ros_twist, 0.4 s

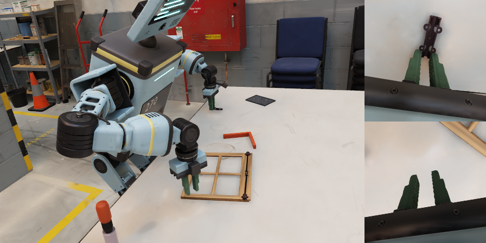R 380 -320 111, 0 0 -100, 55 83 0, 23. L 144 527 21, 0 0 -100, -7 -100 0, 15. Base. Camera 775 -1096 755, -41 81 -42, 91 41 -11

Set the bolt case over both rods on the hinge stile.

right_twist: {linear: {x: 0.000, y: 0.000, z: 0.000}, angular: {x: 0.00, y: 0.00, z: 0.00}}
right_gripper: {position: 0.023}
left_twist: {linear: {x: 0.003, y: 0.001, z: 0.021}, angular: {x: 0.00, y: 0.00, z: 0.00}}
left_gripper: {position: 0.010}
cmd_vel: {linear: {x: 0.000, y: 0.000}, angular: {z: 0.000}}
